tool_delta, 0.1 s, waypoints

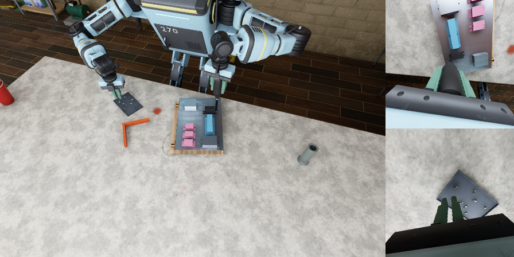R -418 818 820, 0 100 1, 100 0 4, 11. L 87 661 694, 0 100 -1, -89 0 46, 37. Base. Camera 857, -3 81 59, 100 3 0

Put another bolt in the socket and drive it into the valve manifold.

R500500499500500503500 L500500499501500500490 B500500500
